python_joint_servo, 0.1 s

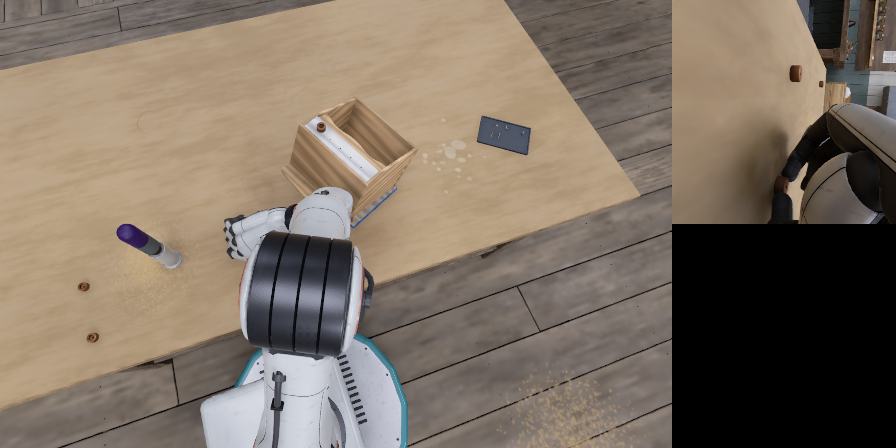R joints 25 30 122 -91 -80 -10, 547 21 5, 66 39 -64, -50 87 0, 5, tips 24 47 153, 25 86 156, 9 61 101, -14 57 90, -30 56 81. Torso joints 415. Base. Camera 196 -93 838, 32 -13 -94, -32 -95 3
arm.servo_j([0.442, 0.518, 2.134, -1.583, -1.401, -0.183])
arm.gripper.move(0.005)
arm.move_thumb(0.024, 0.047, 0.153)
arm.move_index(0.025, 0.086, 0.156)
arm.move_middle(0.009, 0.061, 0.101)
arm.move_ring(-0.014, 0.057, 0.090)
arm.move_little(-0.030, 0.056, 0.081)
torso.move(0.415)
base.move(0.000, 0.000, 0.000)

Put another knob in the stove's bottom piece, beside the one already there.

arm.servo_j([0.442, 0.522, 2.133, -1.584, -1.398, -0.187])
arm.gripper.move(0.000)
arm.move_thumb(0.025, 0.051, 0.153)
arm.move_index(0.026, 0.082, 0.154)
arm.move_middle(0.009, 0.061, 0.096)
arm.move_ring(-0.014, 0.057, 0.086)
arm.move_little(-0.029, 0.057, 0.077)
